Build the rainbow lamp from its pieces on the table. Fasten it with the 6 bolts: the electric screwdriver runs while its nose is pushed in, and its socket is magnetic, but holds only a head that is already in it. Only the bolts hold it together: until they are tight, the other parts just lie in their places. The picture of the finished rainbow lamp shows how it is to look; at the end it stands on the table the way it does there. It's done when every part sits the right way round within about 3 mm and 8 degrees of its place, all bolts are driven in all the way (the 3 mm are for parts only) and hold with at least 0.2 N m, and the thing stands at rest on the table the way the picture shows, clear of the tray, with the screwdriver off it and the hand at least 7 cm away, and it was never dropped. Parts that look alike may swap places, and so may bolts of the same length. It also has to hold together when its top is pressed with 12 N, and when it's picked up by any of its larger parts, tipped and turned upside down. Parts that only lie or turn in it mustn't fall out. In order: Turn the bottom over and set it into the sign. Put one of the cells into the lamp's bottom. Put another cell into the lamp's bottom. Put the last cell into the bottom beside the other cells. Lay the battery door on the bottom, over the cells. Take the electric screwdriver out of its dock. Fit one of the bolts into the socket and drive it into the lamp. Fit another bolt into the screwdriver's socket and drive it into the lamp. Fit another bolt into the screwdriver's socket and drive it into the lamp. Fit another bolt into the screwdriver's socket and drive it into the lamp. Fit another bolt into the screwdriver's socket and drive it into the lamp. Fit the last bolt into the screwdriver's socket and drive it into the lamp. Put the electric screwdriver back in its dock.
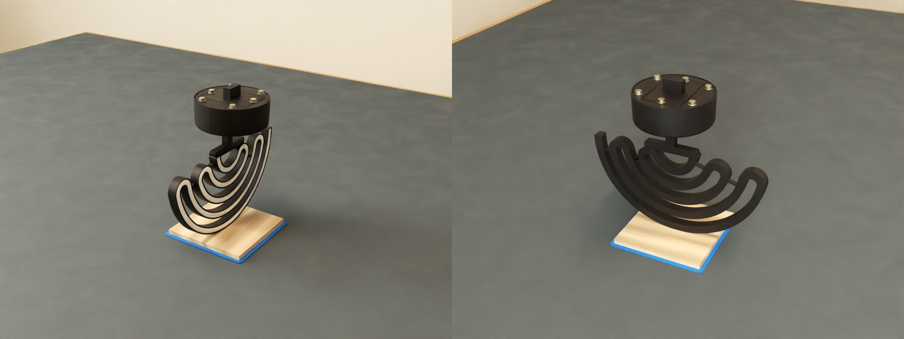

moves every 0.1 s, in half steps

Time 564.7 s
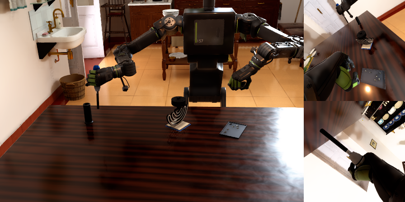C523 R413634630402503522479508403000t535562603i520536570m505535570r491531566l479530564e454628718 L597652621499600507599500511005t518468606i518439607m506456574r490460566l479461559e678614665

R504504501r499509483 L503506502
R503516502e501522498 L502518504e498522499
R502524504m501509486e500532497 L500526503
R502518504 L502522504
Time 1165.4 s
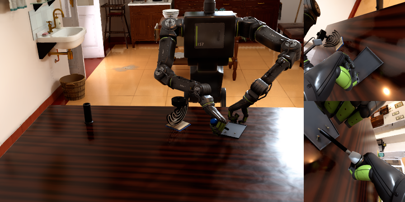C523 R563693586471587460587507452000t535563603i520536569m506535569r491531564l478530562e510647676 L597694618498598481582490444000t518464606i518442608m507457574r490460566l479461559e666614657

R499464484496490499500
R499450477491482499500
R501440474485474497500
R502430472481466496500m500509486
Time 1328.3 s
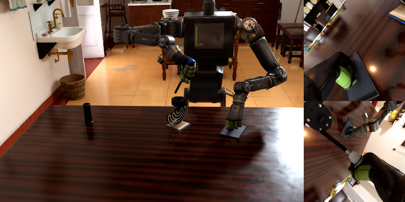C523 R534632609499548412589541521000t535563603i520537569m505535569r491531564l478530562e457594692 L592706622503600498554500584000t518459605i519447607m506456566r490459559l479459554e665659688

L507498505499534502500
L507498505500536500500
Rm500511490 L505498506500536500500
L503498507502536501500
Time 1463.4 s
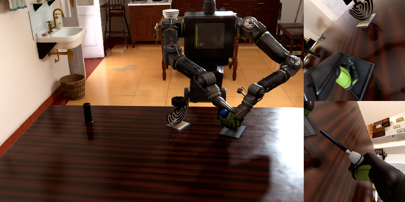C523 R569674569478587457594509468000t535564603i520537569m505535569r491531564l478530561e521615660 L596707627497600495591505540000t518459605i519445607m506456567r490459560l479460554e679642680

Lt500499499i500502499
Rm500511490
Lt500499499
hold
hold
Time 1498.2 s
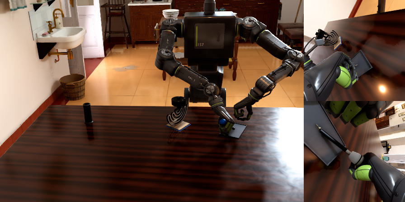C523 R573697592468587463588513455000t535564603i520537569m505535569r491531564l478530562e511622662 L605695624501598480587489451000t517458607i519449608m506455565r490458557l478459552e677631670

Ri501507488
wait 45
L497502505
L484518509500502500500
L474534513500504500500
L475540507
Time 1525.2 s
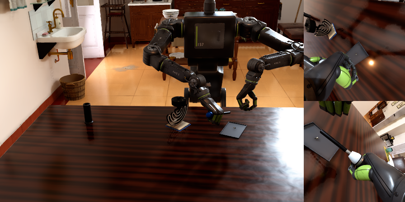C523 R562686599488598487583503445000t535564603i520537569m505535569r491531564l478530561e493617666 L614678621535583455582450472000t517459607i519447609m507457574r490459566l479461560e681621669

R455476547533518467500e438504530 L513466482458478483500t503484489i504516488m500500497r500500497l500500497
R456476545533518467500 L508470481455478491500t504476482i505522482
R463480540529514472500i501507488 L504476483456480496500i505521483m500500497r500500497l500500497
R470484533523510477500 L500482486458480500500m500500497r500500497
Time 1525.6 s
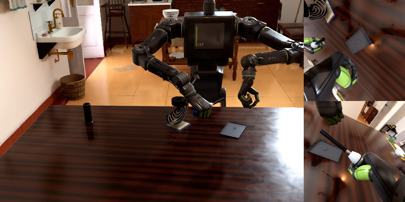C523 R554681609511599511576498435000t535564603i520537569m505535569r491531564l478530561e480618673 L617671616550562439580440504000t517458606i519449607m507457571r490460563l479461557e681621669

R478488524517508483500 L498488489464484502500i505521482m500500497l501499498
R486492517511506491500 L497494493471488504500t504476482i505522482m500500497r500500497l501499498
R493494510506504495500 L500498497478490504500m500500497l500499498
L500498500486494502500t504477483i505521483m500500497r500500497l500500498
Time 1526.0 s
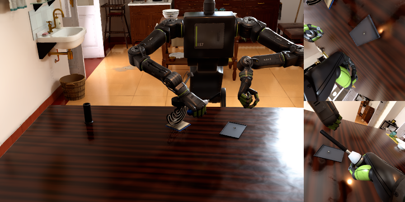C523 R551680612521596519573498431000t535564603i520537569m505535569r491531564l478530561e476620677 L617669614555549432580446526000t517458606i519449608m507456567r491460560l479460554e681625670

R500496503500500500500 L500498500492498501500t503483488i503515488m500500497r499499498l500500498
Lt503485489i503514489m500499498l500499499
Lt503483488i503515488m500499500r499498500
R500496500 Lt504479485i504519485r500499500
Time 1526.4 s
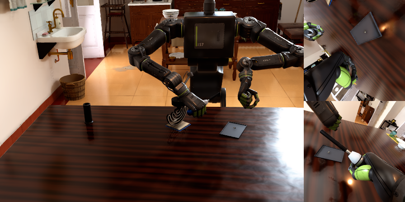C523 R551680613521596519573498431000t535564603i520537569m505535569r491531564l478530561e476620677 L617669613555547431580447528000t517458606i520449608m507456565r490458558l479459552e681626671

Lt504479484i504519484
Lt504480485i504519485m500500499r500499499
Lt504481486i504518486m500500499
Lt504480486
hold
Lt504481486
Li504517486
Lm500500501
Li504518486
Lt504480486
Rm500512491
Lt504481486i504517486
hold
hold
Lt504480486i504518486
Lt504480485
Lt504481486
hold
hold
Rm500511490
hold
hold
hold
hold
hold
Rm499511490
hold
hold
hold
hold
hold
hold
hold
Rm500511490
hold
hold
hold
hold
hold
hold
hold
hold
hold
hold
hold
hold
hold
hold
hold
hold
hold
hold
hold
hold
hold
Rm500512491
hold
hold
hold
hold
Rm500511490
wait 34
Rm499511490
hold
hold
hold
hold
hold
hold
Rl501509486
Rm500511490
Rr500510490
hold
hold
Rr499510491
hold
hold
hold
hold
hold
Rr498510491l500509486
hold
hold
hold
hold
Rm500512491
hold
hold
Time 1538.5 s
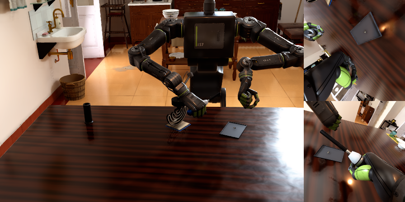C523 R551680612521596519573498431000t535564603i520537569m505535569r491531564l478531561e476620677 L617669613555547431580447528000t517458607i519449608m507455565r490457557l479459552e681626671

hold
hold
hold
Rm500511490
Rr499510491
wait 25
Rm499511490
hold
hold
hold
hold
hold
hold
R501496498496498502500 L498500503502498501500
R503494482492496509500 L494506505506494509500
R506492463486492512500 L487514508512490518500i504517487
R513490450481488516500m500511490 L483520510516486523500t502487491i502511491m500500502r500500502l500500502
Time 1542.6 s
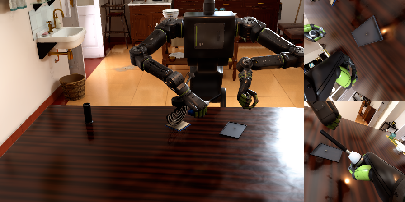C523 R551680608515598514575498434000t535564603i520537569m505535569r491531564l478531561e479619674 L615671614555554436582451529000t517458607i519449608m507455565r490457557l479459552e680627670

R517488441476486520500 L481524513517482529500t501498497i500500497m499499504r500503504l501502503e496508499
R520486433471484524500e558480462 L480528515520480534500t500506500i499493500m499501505r500501504l501502506
R523486428467480526500 L477530516523478538500m499500506
R527482426466480528500 L477532516524478539500m500501503r500500502l500501504
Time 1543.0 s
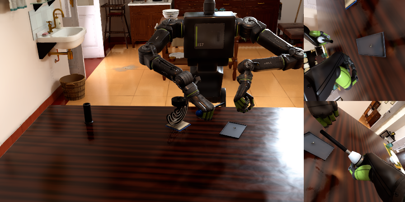C523 R555678592497600494583499445000t535564603i520537569m505535569r491531564l478531561e491616666 L610678618547575454587468536000t517462606i519444607m506456570r490459562l479461557e680629671

R532484430466480528500 L477532516524478539500m500500502r500500502l500500502
R533484438467482526500 L477532516524478539500t500501500m500500502r500500502
R532486447471484524500 L476534517523478538500r500500502
R527486458476486520500 L476534517524478536500r500500502
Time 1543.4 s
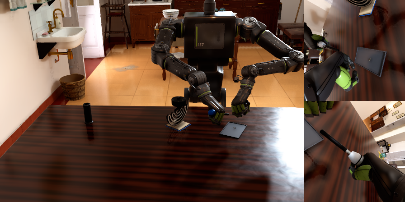C523 R562676576480593471590505456000t535564603i520537569m505535569r491531564l478531561e507614661 L604687622528593477587486547000t517464606i518442608m506456573r490459564l479461559e680634675

R522488469480488515500 L477534516522478535500m500500501
R513492482486492510500m500512491 L479532512518482530500r500501501
R507494490491496506500l500508487 L482530512514486525500r500501501
R502494497496498502500r500510491 L487524508509490518500
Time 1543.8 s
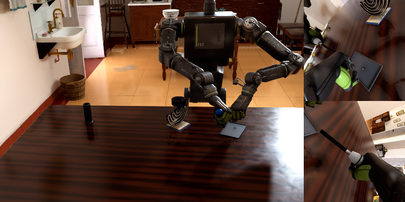C523 R565674570474587459592509461000t535564603i520537569m506535569r491531564l478531561e515613660 L599695625508600494582497558000t517464606i518442608m506456574r490460566l479461559e681639679

L493520507506494512500
L497514505504496505500
L496506502
hold
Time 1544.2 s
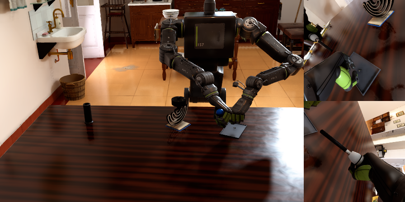C523 R565674570474587459592509462000t535564603i520537569m506535569r492532564l478530561e515614660 L598699625502600498580500561000t517464606i518442608m506456574r490460566l479461559e680641680

Rm500511490r499510490
hold
hold
Rr498510491
hold
hold
hold
hold
hold
hold
Ri500507488
hold
Rl501509486
hold
hold
L498498503
hold
hold
hold
Rr499510491
hold
hold
hold
hold
hold
Ri501507488
Rm499511491l500509487
hold
hold
hold
hold
hold
hold
hold
hold
Rm500511490
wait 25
Rm500511491l500508486
hold
hold
hold
hold
hold
hold
hold
hold
Rl501509486
hold
hold
hold
hold
Rm500511490
hold
hold
hold
hold
hold
hold
hold
hold
hold
hold
Rl500509487
hold
hold
hold
hold
hold
hold
hold
hold
hold
hold
hold
hold
hold
hold
Rm499512491
hold
hold
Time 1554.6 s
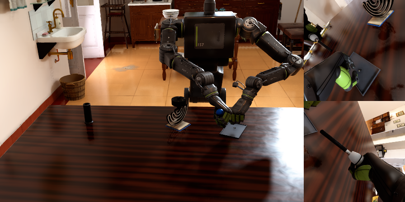C523 R565674570474587459592509462000t535564603i520537569m506535569r491531564l478531561e515614660 L598699626502600498580500561000t517464606i518442608m506456574r490460566l479461559e680641680

hold
hold
hold
hold
Rm500511490
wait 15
Rm500511490
hold
hold
hold
Rl500508486
hold
L498502503499502502500
L497510505498504503500
L493518507497504505500
L490522508497506505500
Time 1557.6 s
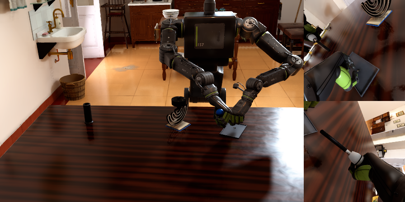C523 R565674570474587459592509462000t535564603i520537569m506535569r491531564l478530561e515614660 L597701626500600496581502559000t517464606i518442608m506456574r490460566l479461559e681642681

L492522509495506504500
L495518507
L498512503499502502500
Rl501509486 L499508502t500498499i500503499m500500499r500500499l500500499
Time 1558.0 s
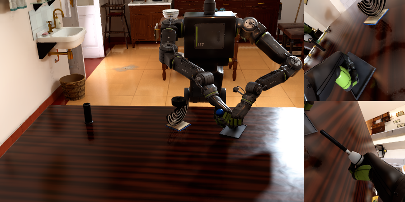C523 R565674570474587459592509462000t535564603i520537569m506535569r491531564l478530561e515614660 L596706627498600494583505556000t517464606i518442608m506456574r490460566l479461559e680644683

L499504502m500500497r500500497l500500497
Rm500512491 Lt501498499
L498500503i500502499m500500497r500500497
Lt500499499m500500497r500500497l501499498
Lt500499500m500500497l501499498
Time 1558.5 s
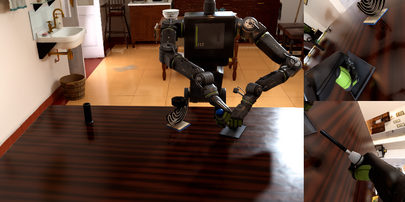C523 R565674570474587459592509462000t535564603i520537569m506535569r491531564l478530561e515614660 L596707627497600494583505556000t518462605i519445606m506456570r490460562l479460556e680644683

Lt500499500i500501500m500500497r500499498l500499498
L499498502t500499500r500499498l500499498
Lt500499500m500500498
Lt500499500i500501500r500499499l500500499
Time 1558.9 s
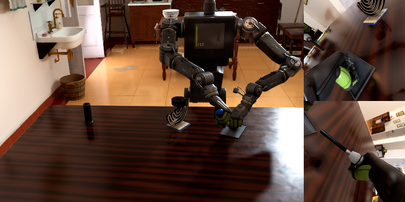C523 R565674570474587459592509462000t535564603i520537569m506535569r491531564l478530561e515614660 L596707627497600494583505556000t518461605i519446606m506456567r490459560l479459554e680644683

Rm500511490 Lt500499500
hold
Lt500499500
Rl500509487 Li500501500
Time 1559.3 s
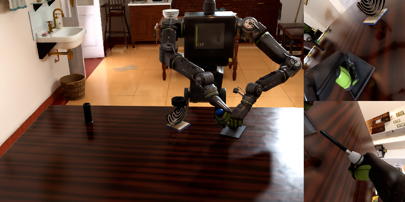C523 R565674570474587459592509462000t535564603i520537569m506535569r491531564l478530561e515614660 L596707627497600494583505556000t518460605i519446606m506456566r490458559l478459553e680644683

hold
hold
Lt500498500
hold
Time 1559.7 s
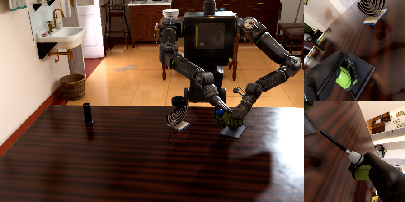C523 R565674570474587459592509462000t535564603i520537569m506535569r491531564l478531561e515614660 L596707627497600494583505556000t518460605i519446607m506456566r490458559l478459553e680644683

hold
Li500502500
L499498502
L499494502
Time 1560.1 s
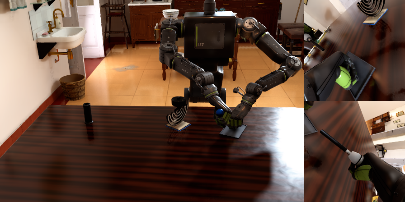C523 R565674570474587459592509462000t535564603i520537569m506535569r491531564l478531561e515614660 L596706627497600494583505556000t518460606i519447607m506456566r490458559l478459553e680644683

L499492502t500498499
Rm499511491 L497490500500508497500i500503499
L497490500501520496500
L497494500502528494500
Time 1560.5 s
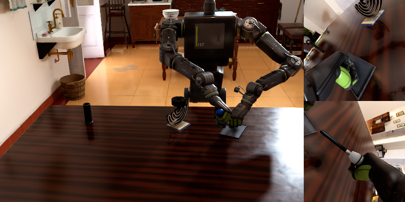C523 R565674570474587459592509462000t535564603i520537569m505535569r491531564l478531561e515614660 L596705627499600495587504550000t518460606i519447608m506456566r490458559l478459553e680642681

L498496503500532493500
L498496503500534493500
L498496503500536493500
L498498503501536491500
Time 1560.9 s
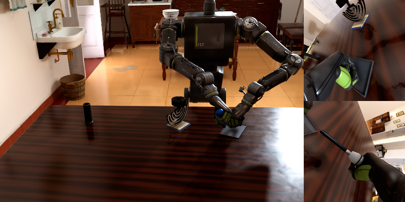C523 R565674570474587459592509462000t535564603i520537569m505535569r491531564l478531561e515614660 L596705627503600495597498526000t518460606i519447608m506456566r490458559l478459553e678638676

Rm500511490 L499498502501534491500
L499496502501534491500
L499498502501534491500
L499498502500534493500e477490477
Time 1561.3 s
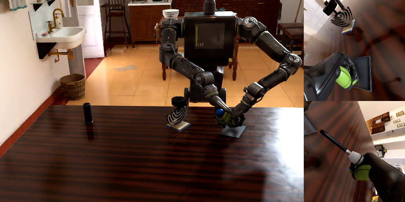C523 R565674570474587459592509462000t535564603i520537569m505535569r491531564l478531561e515613660 L596705626508599494600492500000t518460606i519447608m506456566r490458559l478459553e674637671

L498498503500534493500
L499496502500534490500
L498498503501536491500
L498498503500532493500
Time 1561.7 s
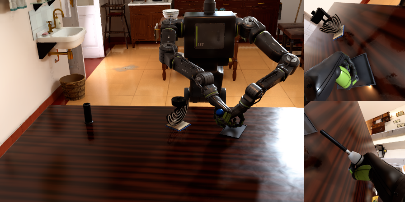C523 R565674570474587459592509462000t535564603i520537569m505535569r491531564l478531561e515613660 L597705627512599492595486473000t518460606i519447608m506456566r490458559l478459553e669635667

L499498502500526493500t500498499
L499500502501516496500t500499500i500501500
L499502502t500501500i500499500
L500502503t500504500i500496500
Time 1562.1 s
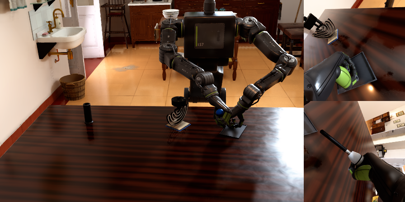C523 R565674570474587459592509462000t535564603i520537569m505535569r491531564l478531561e515613660 L597706626514598490590483461000t518460606i519447608m506456566r490458559l478459553e666635665

hold
L498496503i499496500
L496490502t500501500
L497480498i499497500m500500501r500500501l500500501
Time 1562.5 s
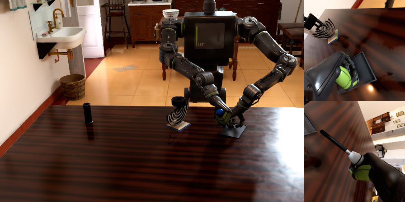C523 R565674570474587459592509462000t535564603i520537569m505535569r491531564l478531561e515613660 L597705627514599490590483461000t518464606i518443608m506456566r490458559l478459553e666635665

L496470492m500501503r500500502l500501502
L495468489t500501500i500499500m500502504l500501504
L494474491m500502504r500500502
L496484495m500501503r500500502l501501504
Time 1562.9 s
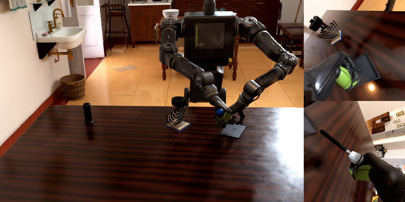C523 R565674570474587459592509462000t535564603i520537569m505535569r491531564l478531561e515613660 L596700624514599490591483461000t518464606i518441608m506458570r490459561l478460557e666633663

Lm500500502
Lm500499502r500500502
Lr500500502l500500501
Lm500499502
Lr500500502
Lr500501501
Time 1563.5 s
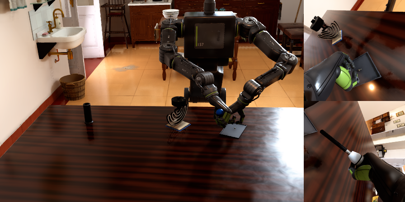C523 R565674570474587459592509462000t535564603i520537569m505535569r491531564l478531561e515613660 L596699624514598490591483461001t518465606i518441608m506457573r490459565l479461560e665632663

Lm500499501
Lr500501501
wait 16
Rm500512491
hold
hold
hold
hold
hold
hold
Rm500511490
hold
hold
hold
hold
hold
hold
hold
hold
hold
Rl500508486
hold
hold
hold
hold
hold
hold
Rl501509486
hold
hold
hold
hold
hold
hold
hold
hold
hold
hold
hold
hold
Rl500509487
hold
Rm499511491
hold
hold
hold
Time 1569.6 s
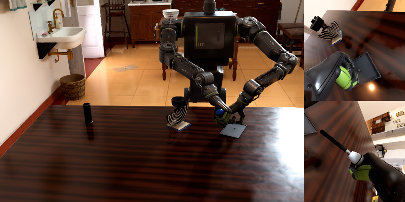C523 R565674570474587459592509462000t535564603i520537569m506535569r491531564l478531561e515613660 L596699624514598490591483461001t517465606i518441608m506457574r490460566l479461560e665632663

hold
hold
Rm500511490
hold
hold
hold
hold
hold
hold
hold
hold
hold
Ri500507488
hold
hold
hold
hold
hold
hold
hold
hold
hold
Ri501507488
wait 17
Rm500512491
hold
hold
hold
hold
Rm500511490
hold
hold
hold
hold
hold
hold
hold
hold
Rl500508486
R502502511 L505492503497502500500t500496500i500505500
R511516527502500501500 L515482506495504504500
R520530541503500502500e494502501 L525480506494504508500
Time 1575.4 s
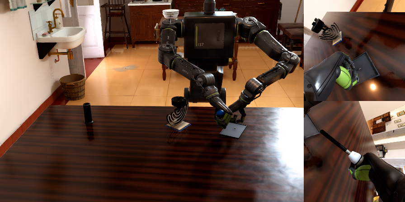C523 R567677573473587459592510462000t535564603i520537569m506535569r491531564l478530561e514614660 L598697624512599488590484460000t518462606i519445608m506457574r490460566l479461560e668632664

R529540552502502504500 L531490507493504510500i501505500
R530544558504502505500 L533502506492504509500t500499500
R529546557504500505500 L531508505492504509500t500497500e527498521
R523544548l501509486 L525514503494504508500t500496500
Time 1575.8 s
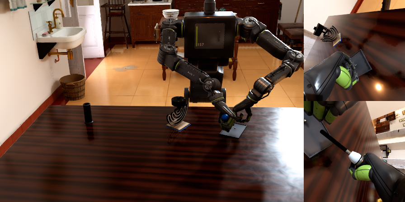C523 R573688584470587461591515461000t535564603i520537569m506535569r491531564l478530561e514615660 L605698625504598482590488458000t518460606i519448608m506457574r490460566l479461560e676631669

R518534537502500501500 L515520503495504507500t500498500
R511524527 L508520503t501495497i501507496m500500499r500500499l500500499
R506514516502500501500 L503512500t502487491i503514490m500500497r500500497l500500498
R501504508 Lt504479484i505521483l501500497
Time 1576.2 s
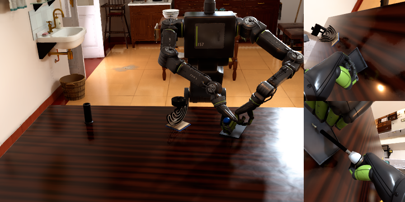C523 R576694589469587462591516461000t535564603i520537569m506535569r491531564l478530561e515618661 L607702624502598480590490457000t517459606i519449608m507456572r490460564l479461558e677633671

R499498504 Lt504476481i505522480m500500497r500500497
L498498503i505521482m500500497r500500497l501499497
Lm500500497
Lt504477482m500500497r500500497l500500498
Lt504479484i505519484m500500497r500500497l500500498
Rr498510491 Lt503480485i504518485m500500497l500500498
